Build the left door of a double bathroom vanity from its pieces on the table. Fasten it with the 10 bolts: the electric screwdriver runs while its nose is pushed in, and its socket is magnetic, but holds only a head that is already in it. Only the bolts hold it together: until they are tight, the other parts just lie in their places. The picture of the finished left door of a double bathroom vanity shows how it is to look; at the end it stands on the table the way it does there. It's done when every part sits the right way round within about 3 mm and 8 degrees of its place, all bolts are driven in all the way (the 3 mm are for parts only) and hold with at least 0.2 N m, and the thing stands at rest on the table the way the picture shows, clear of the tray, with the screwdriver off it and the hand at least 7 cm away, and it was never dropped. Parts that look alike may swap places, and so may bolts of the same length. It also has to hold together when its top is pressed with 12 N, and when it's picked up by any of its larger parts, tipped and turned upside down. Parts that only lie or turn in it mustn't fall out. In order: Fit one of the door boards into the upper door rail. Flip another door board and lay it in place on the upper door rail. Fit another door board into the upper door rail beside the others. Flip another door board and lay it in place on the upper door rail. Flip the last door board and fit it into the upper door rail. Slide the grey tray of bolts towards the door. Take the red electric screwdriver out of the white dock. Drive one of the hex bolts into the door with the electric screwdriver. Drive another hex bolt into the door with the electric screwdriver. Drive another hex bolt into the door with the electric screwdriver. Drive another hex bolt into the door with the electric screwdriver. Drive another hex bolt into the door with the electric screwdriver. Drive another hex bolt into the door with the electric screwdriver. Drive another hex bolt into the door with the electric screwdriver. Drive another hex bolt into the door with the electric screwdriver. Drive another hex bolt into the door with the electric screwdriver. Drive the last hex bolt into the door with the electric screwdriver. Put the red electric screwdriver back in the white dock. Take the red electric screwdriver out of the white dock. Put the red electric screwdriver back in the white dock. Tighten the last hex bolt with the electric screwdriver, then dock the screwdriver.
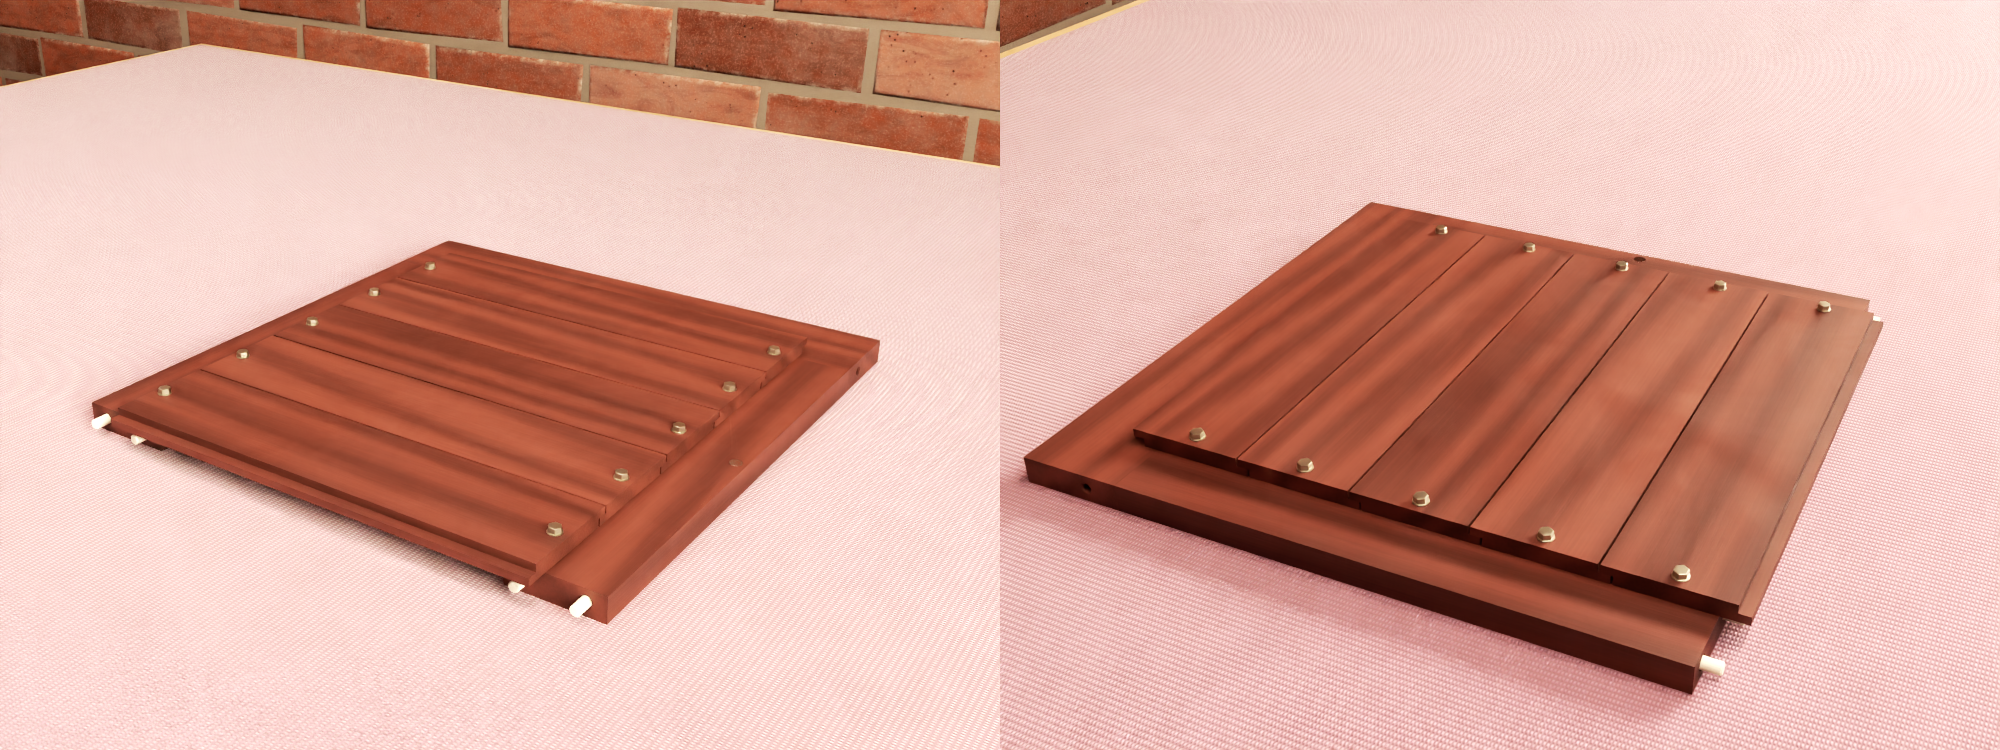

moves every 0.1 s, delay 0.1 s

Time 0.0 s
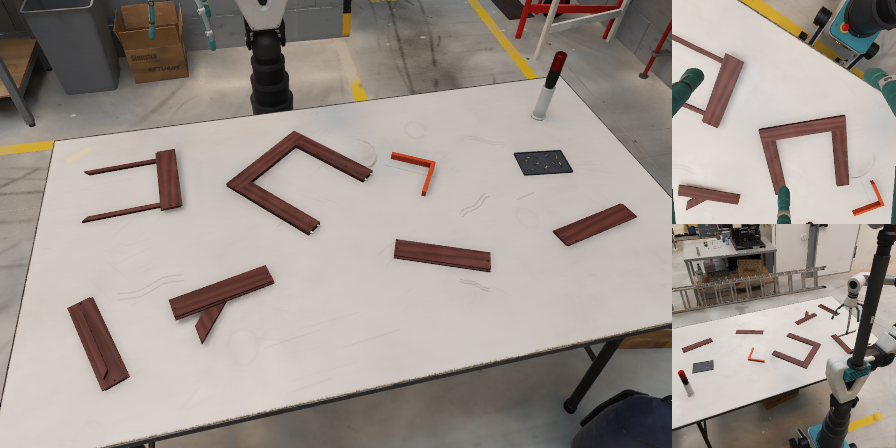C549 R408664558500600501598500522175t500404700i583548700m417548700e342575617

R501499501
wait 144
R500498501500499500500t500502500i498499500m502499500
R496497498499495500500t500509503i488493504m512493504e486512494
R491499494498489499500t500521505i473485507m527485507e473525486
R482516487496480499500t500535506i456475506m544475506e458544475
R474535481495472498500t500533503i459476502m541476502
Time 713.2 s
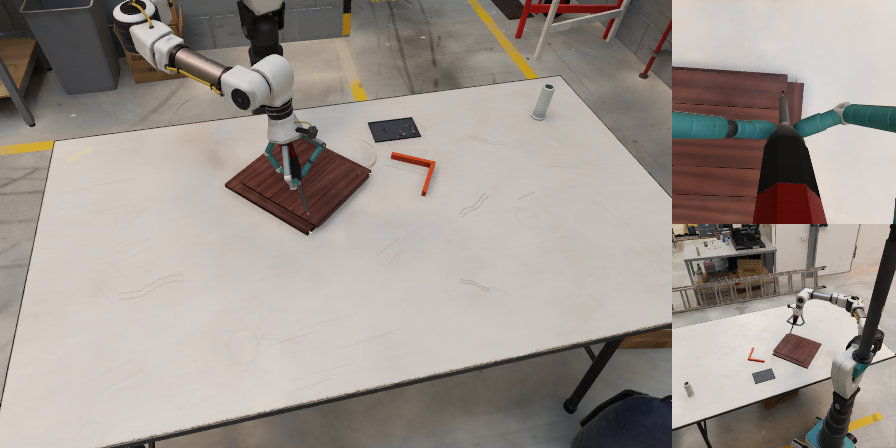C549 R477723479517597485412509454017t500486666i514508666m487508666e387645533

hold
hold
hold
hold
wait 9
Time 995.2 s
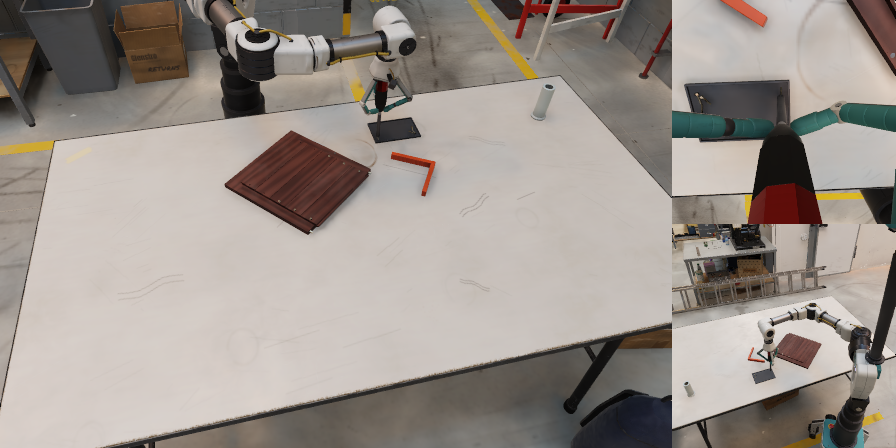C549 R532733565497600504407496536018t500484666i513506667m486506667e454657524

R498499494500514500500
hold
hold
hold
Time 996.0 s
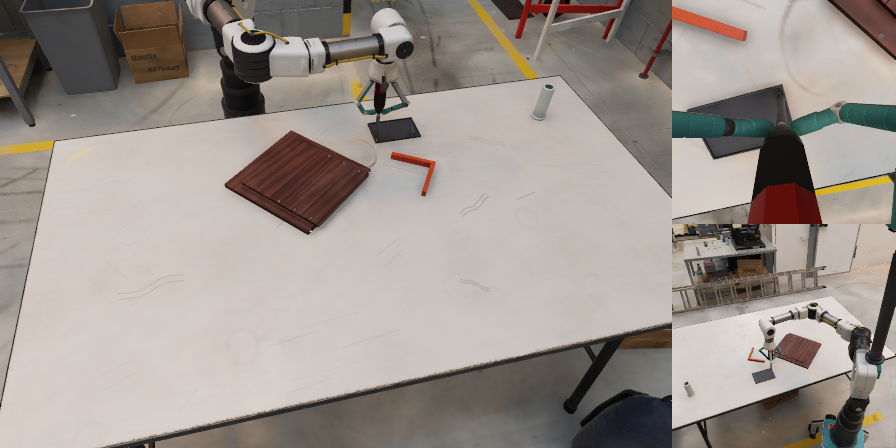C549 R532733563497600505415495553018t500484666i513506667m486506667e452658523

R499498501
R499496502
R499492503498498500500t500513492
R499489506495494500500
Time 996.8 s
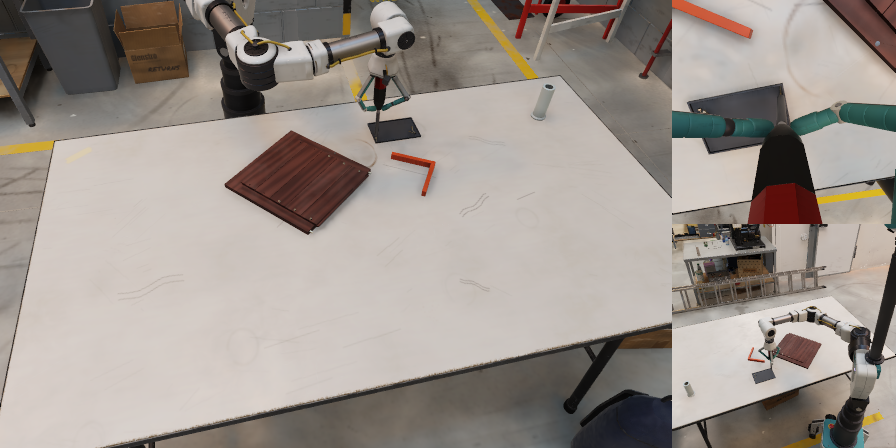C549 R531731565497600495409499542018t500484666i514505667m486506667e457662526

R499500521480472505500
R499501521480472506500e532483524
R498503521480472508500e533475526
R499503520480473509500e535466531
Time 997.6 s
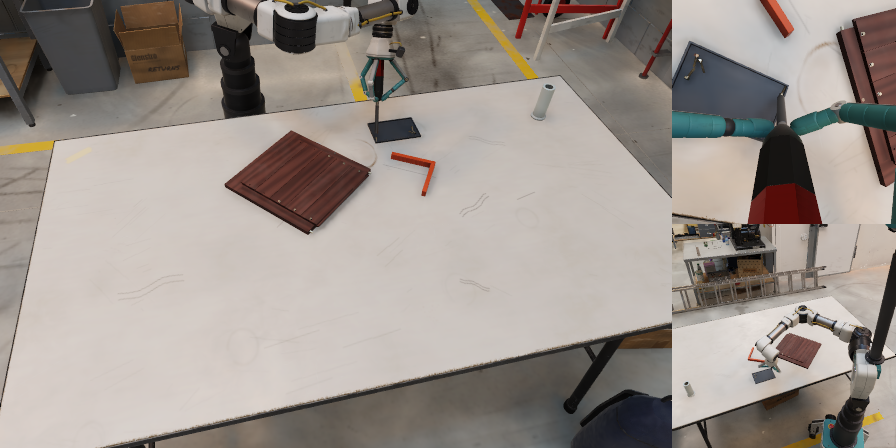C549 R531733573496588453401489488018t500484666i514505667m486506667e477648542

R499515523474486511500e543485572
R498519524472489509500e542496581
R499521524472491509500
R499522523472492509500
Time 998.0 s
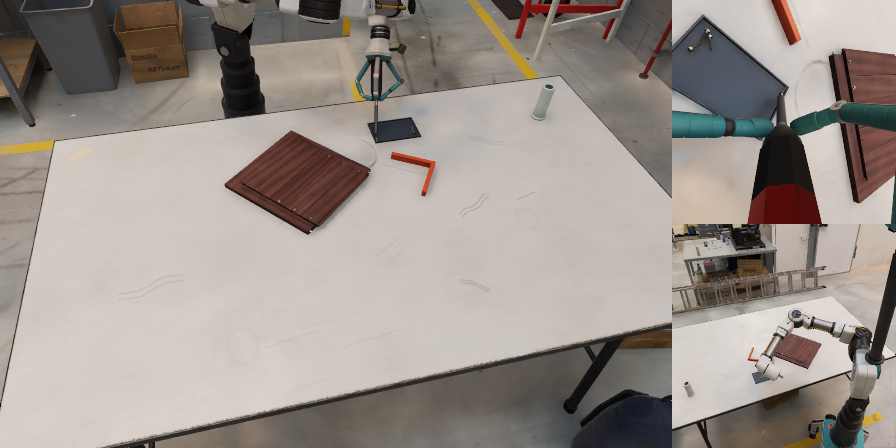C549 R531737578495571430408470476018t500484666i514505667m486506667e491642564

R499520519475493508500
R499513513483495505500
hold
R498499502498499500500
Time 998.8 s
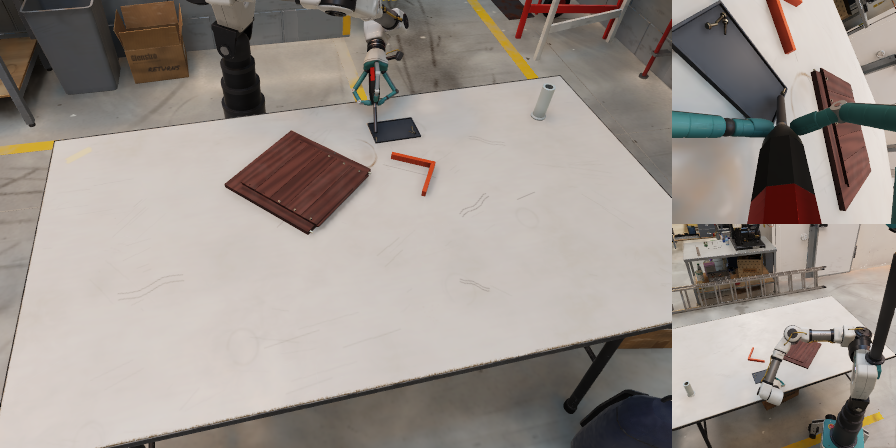C549 R530742583496546411414453480018t500484666i514505667m486506667e500651587

R500498502501500500500
hold
Rm512488490
hold
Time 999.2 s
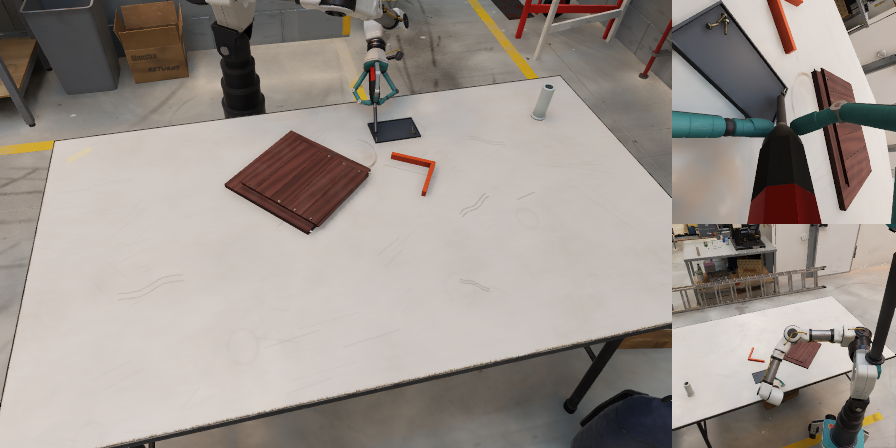C549 R531742583496546411414453480018t500484666i514505667m486506667e500651588

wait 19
R499498502
hold
hold
hold
hold
hold
R500499500
R500501497
R500502494
R499502493
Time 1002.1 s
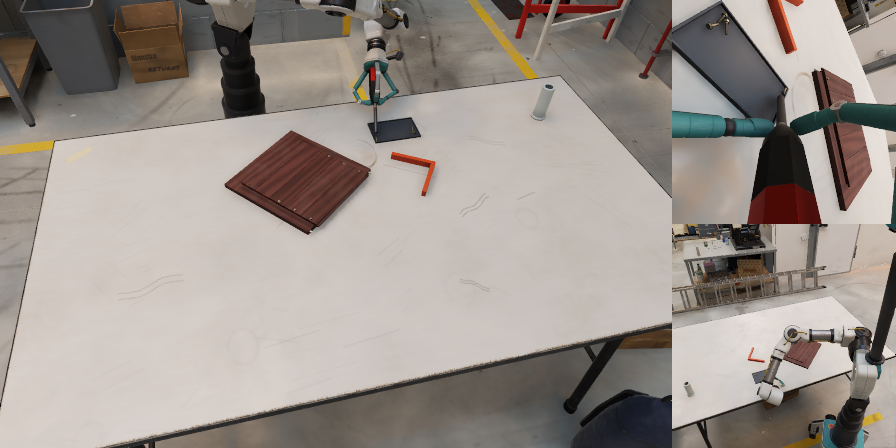C549 R531743582496546412414453480018t500484666i514505667m486506667e500651587

R499501493
R499500495
R499500495t500514491
R500500496
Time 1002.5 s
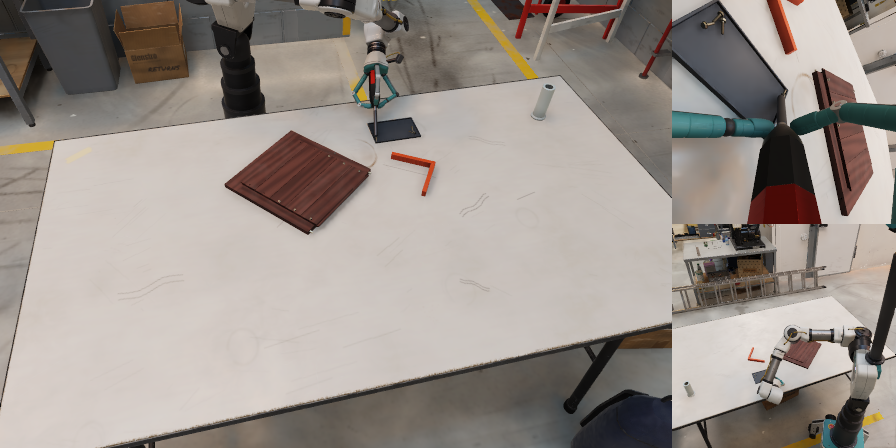C549 R531743580496546411414454480018t500484666i514505667m486506667e500651586

R500500496
R500500498500500500500
R500501499499500500500
R500504501496500500500i492493494
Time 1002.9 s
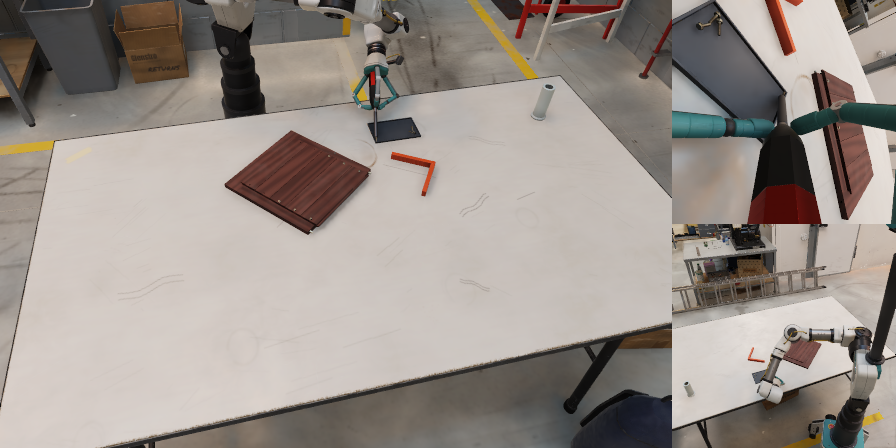C549 R531744579496546411414453480018t500484666i514505667m486506667e500652585

R500506502494500500500
R499508502492500499500
R499509502492500499500
R499509501491500499500
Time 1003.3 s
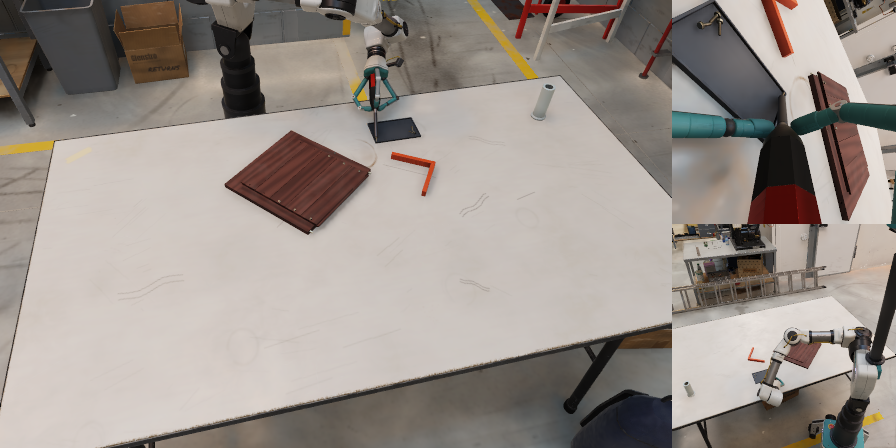C549 R531745579496540408414452483018t500484666i514505667m486506666e501655589

R499508501492500500500
R499507499494500500500
R499505497
R499503495
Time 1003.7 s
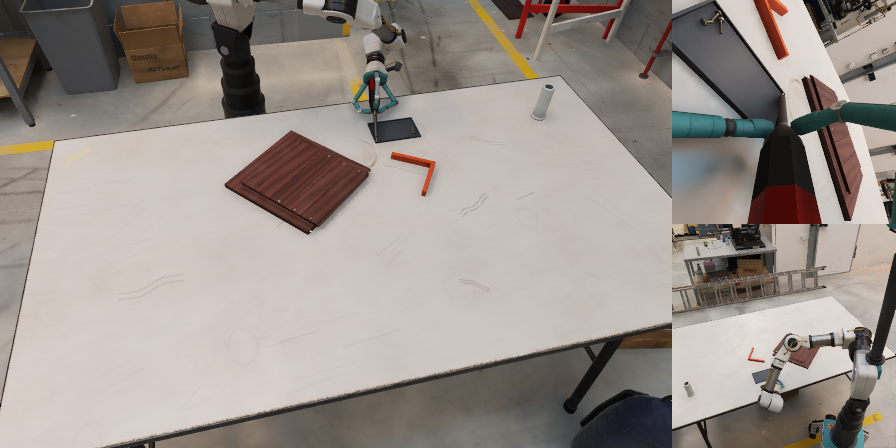C549 R531747580496530405414451488018t500484666i514505666m486506666e501661596

R499502494
R499502493
Rt500513492
R499501495
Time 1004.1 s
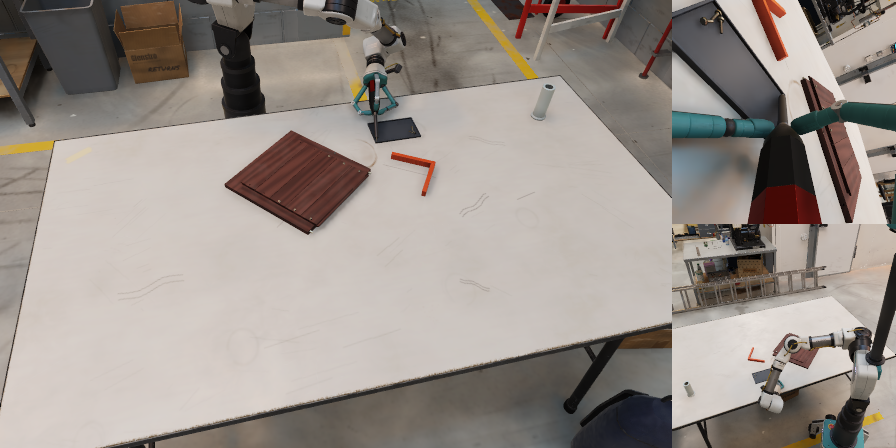C549 R531747579496528404414451489018t500484666i514505666m486506666e501662596

Rt500514492i491493494
hold
R499500497t500514491
R499497500t500513493
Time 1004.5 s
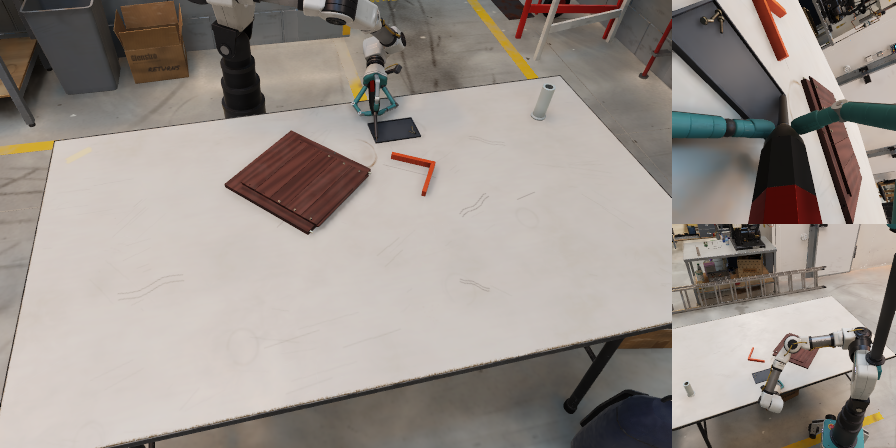C549 R531748578496528404414451489018t500485666i515505667m486505666e501662596

R498495503t500513492m513490490
R499494505
R499491506i490493493m513491490
R499486508505501500500
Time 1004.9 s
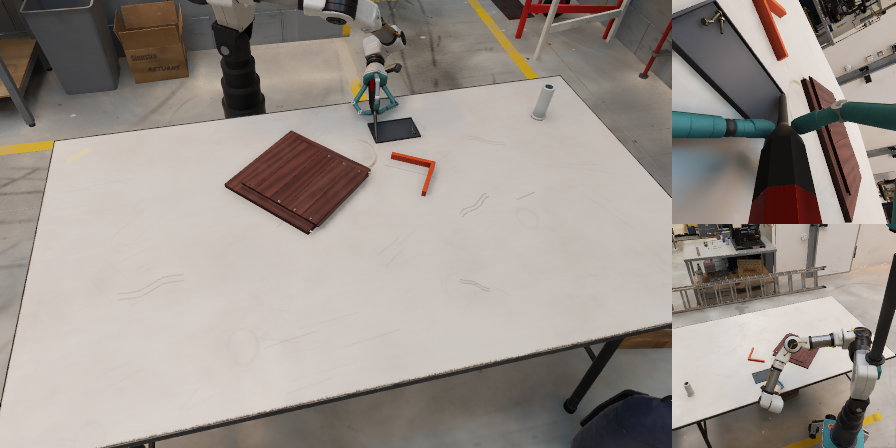C549 R531747579496529404414451489018t500484666i515505667m485504666e501661596

R499479506512501500500
R500471500521501501500i490492493m514492490
R500464493530500501500
R500460487534500501500
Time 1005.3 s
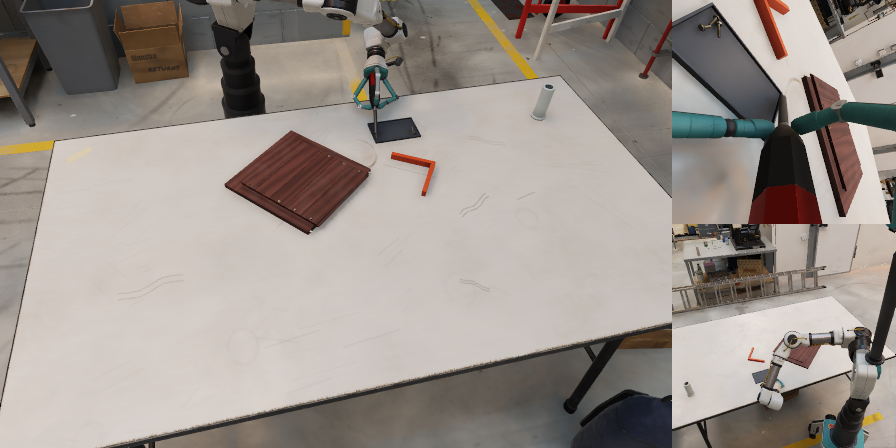C549 R531742581495541409414452483018t500485666i514505667m485504666e500650586

R499460483537500501500
R499463480537501501500
R499466477537501501500
R499469474537500501500
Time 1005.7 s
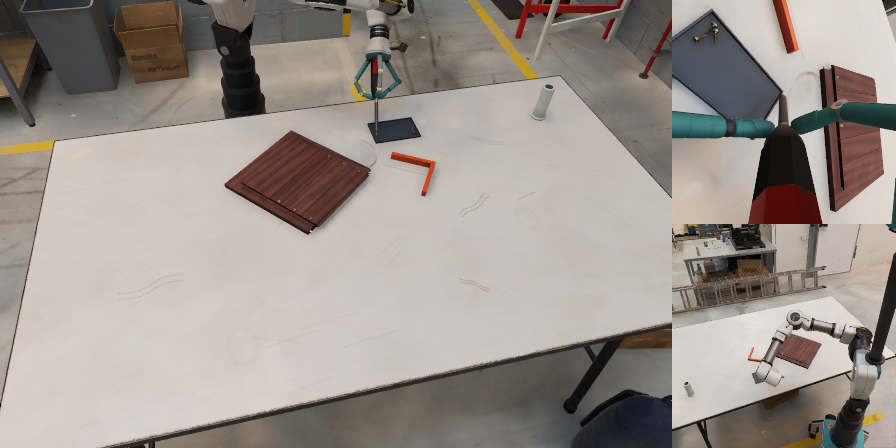C549 R531733577495570429414461467018t500485666i515505667m485504666e491637565

R499472472537500501500i489492492m514492490
R499475470537500501500
R499479468536500501500e439510439
R499483467536500501500
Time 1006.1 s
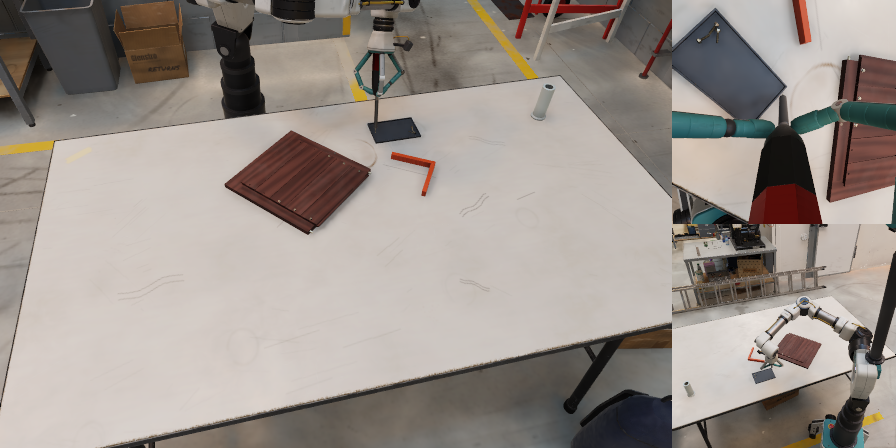C549 R530726571495593462414477454018t500485666i515505666m486505666e472633540

R499487471531500501500m514493490
R499491481521500500500i488493492
Rt500512493
hold
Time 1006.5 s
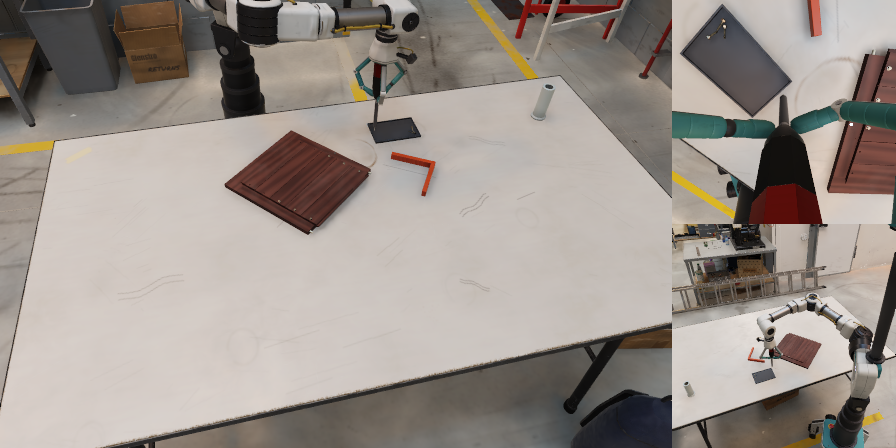C549 R530723563495600499414495449018t500485665i515505666m486505666e455639525

hold
Ri487493492
hold
Rm515493490
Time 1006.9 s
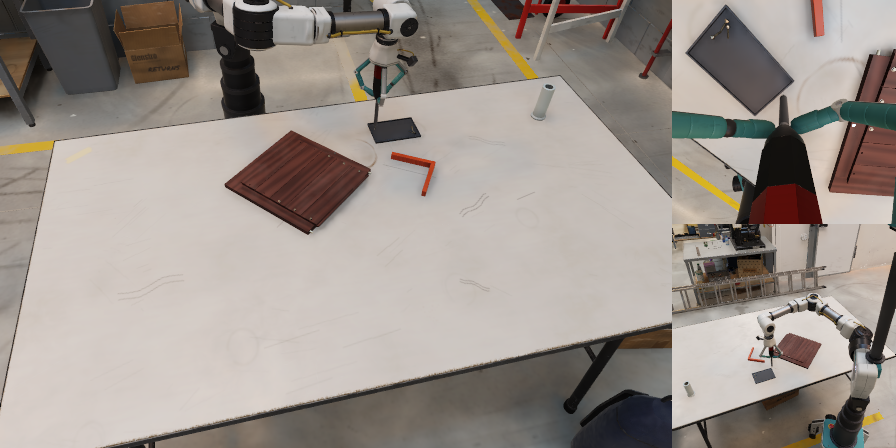C549 R530722564495600500414495449018t500485665i515505667m486505666e455639525

hold
hold
hold
hold
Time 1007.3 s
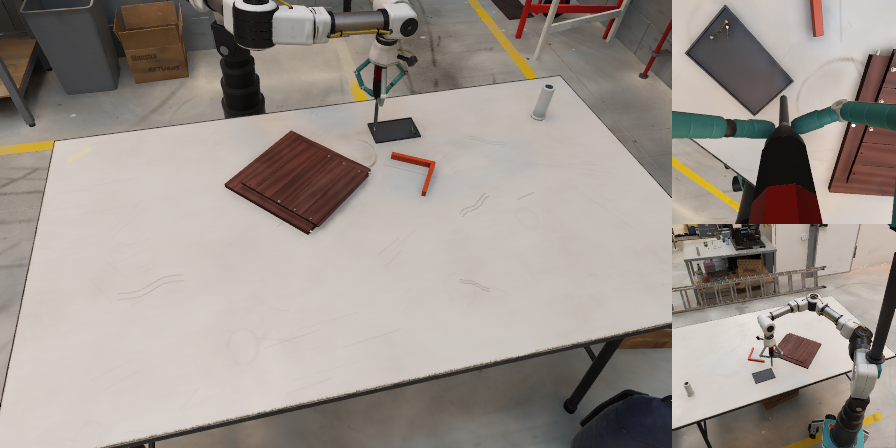C549 R530722563495600500414495449018t500485665i515505667m486505666e454639525

Ri487493491
hold
Rt500511494i486493491
hold
Rm515493490
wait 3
Rm515494490
hold
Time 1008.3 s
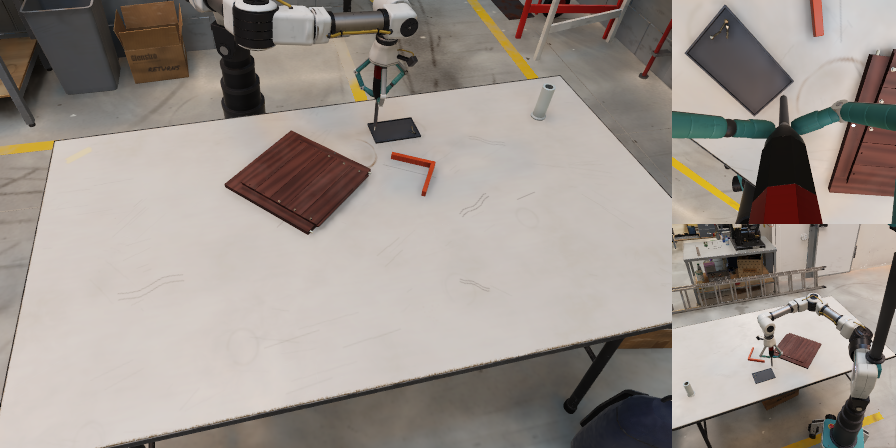C549 R530722563495600500414495449017t500485666i515506667m486506666e454639525

hold
hold
Ri486492491
hold
hold
Ri485493490
Rt500510494m516494490
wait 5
Rm516495490
hold
hold
hold
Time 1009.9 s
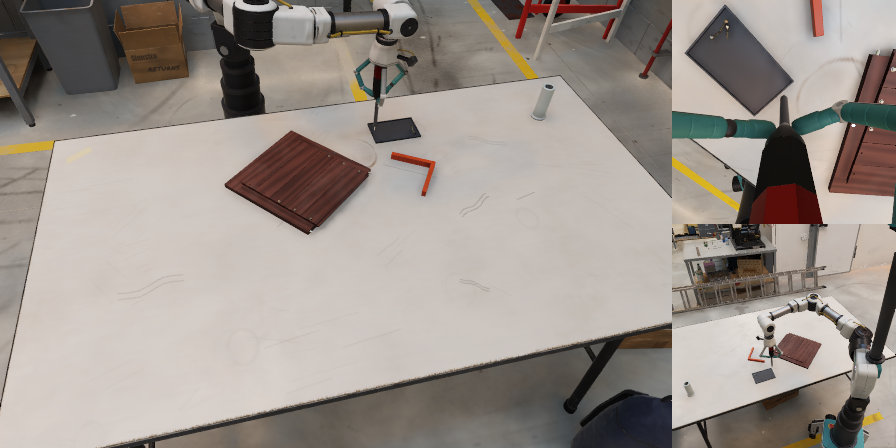C549 R530722563495600500414495449017t500485666i514506667m486506666e454639525

R499498501
R493498497500500501500
R484498492501500502500t500510495
R472497484503500504500
R462496478504500506500i484493490
R455496473505500507500
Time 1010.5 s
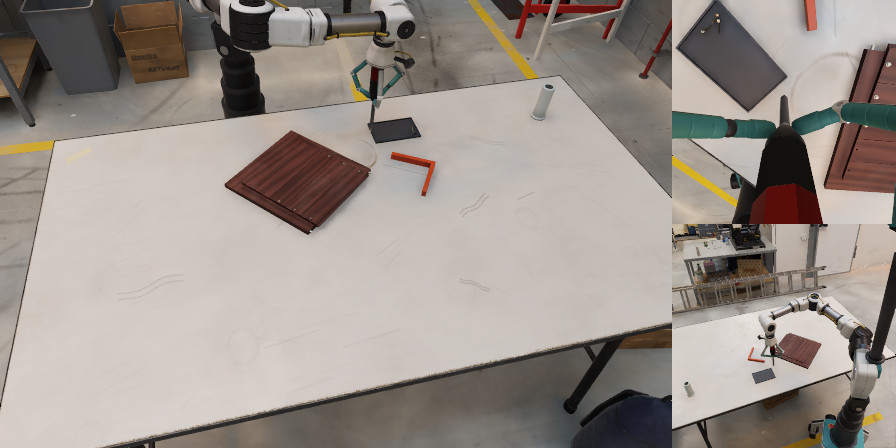C549 R526723561493600501414494449017t500486666i514506667m486507666e451639523

R452497471506500508500
R451498470506500508500
R451498471506500508500
R453498472505500508500m517495490
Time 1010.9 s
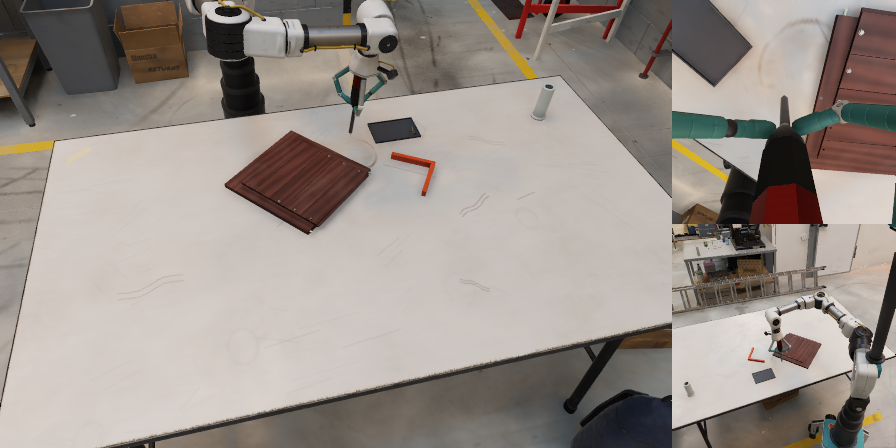C549 R511722553485599507415491449017t500486666i514507667m486507666e438641517

R455498473505500507500
R460498476505500506500
R465499479504500506500
R475498486
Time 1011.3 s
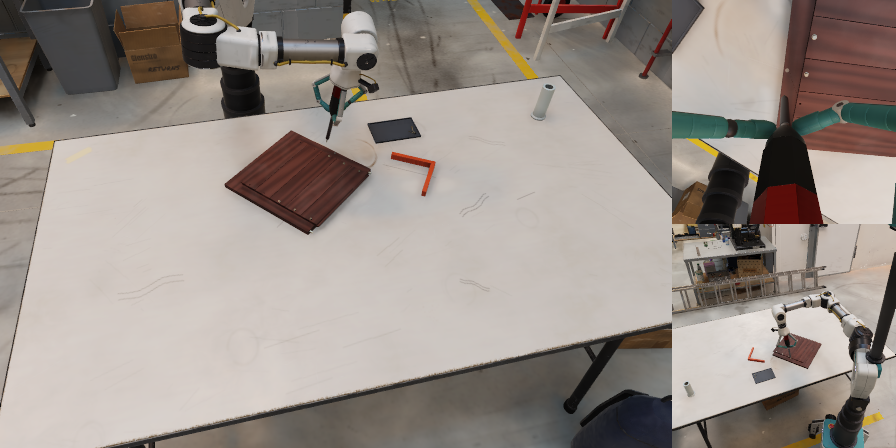C549 R495722544478597513415488448017t500486666i514507667m486507667e425644513

hold
hold
hold
hold
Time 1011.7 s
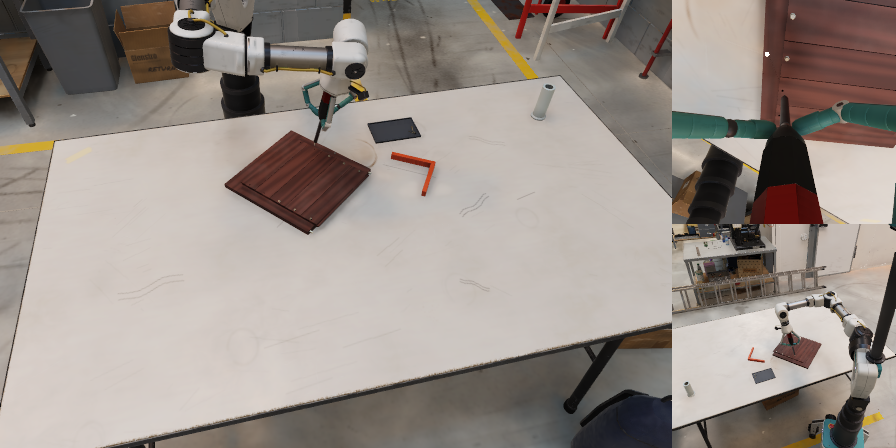C549 R489722541475595516416487448017t500486666i514507667m486507667e421645512

hold
Rt500509495
hold
Rm517495489
hold
hold
Ri484493490
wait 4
Rm517496489
hold
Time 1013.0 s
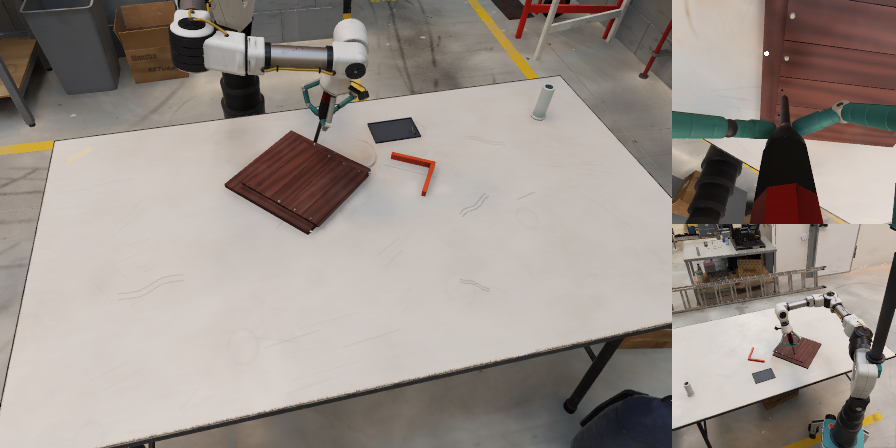C549 R489722541474595516416486448017t500486666i514507667m486507667e421645512

hold
Ri483493489
Rt500508495m517495489
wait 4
Rm518495489
hold
R499501503i483494489
R498507505500500499500
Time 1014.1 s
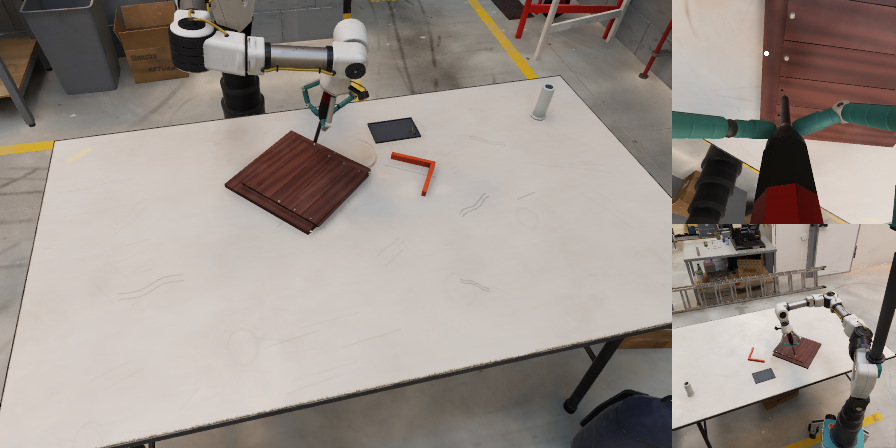C549 R489722541474595516416486448017t500486666i514507667m486508667e421645512

R497510506e498502499
R497511505t500508496
R499507503
hold
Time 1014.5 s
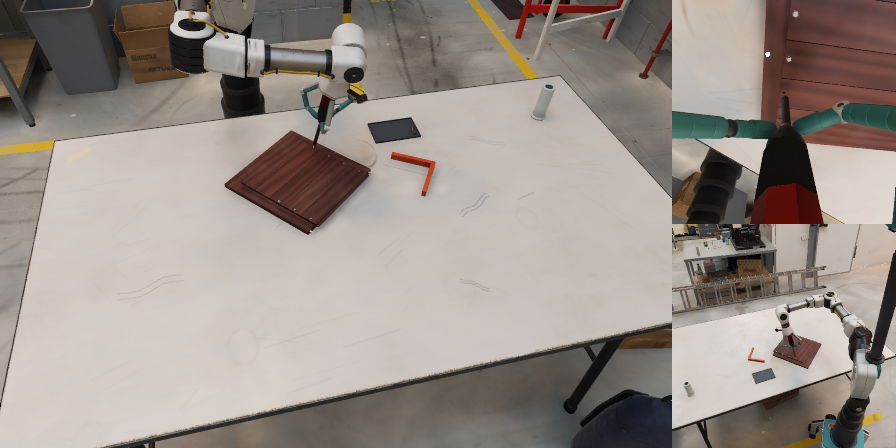C549 R488726542475596516416487447017t500486666i514507667m486508667e421645512

hold
hold
hold
hold
hold
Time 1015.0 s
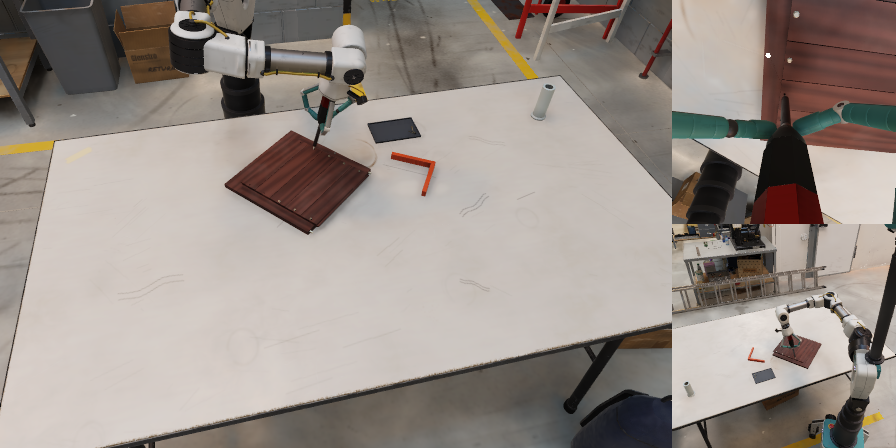C549 R488727542475596516416487448017t500486666i514507667m486508667e421645512

hold
hold
hold
Rm518495488
Ri482494489
Rt500507496
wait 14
R500498502
hold
hold
R500499502m519495488
R500499501
R500499501
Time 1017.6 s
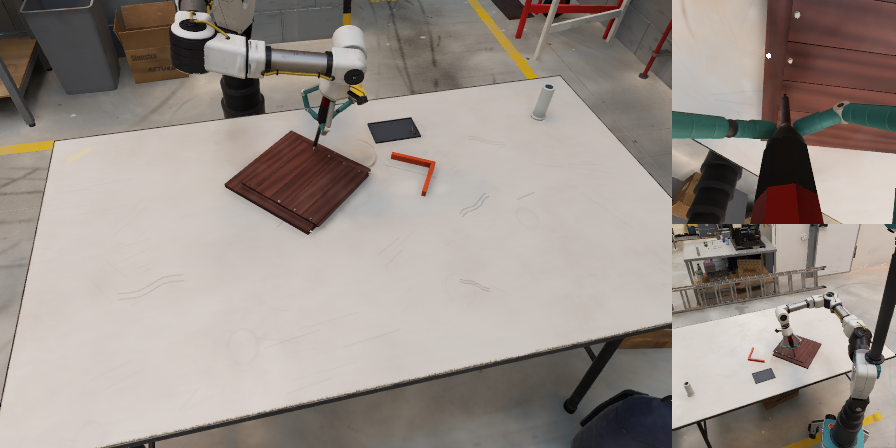C549 R489727542475596516416487447017t500486666i514507667m487508666e421645512

hold
R501499501m518496488
R501499500
Rm519495488
Ri482493488
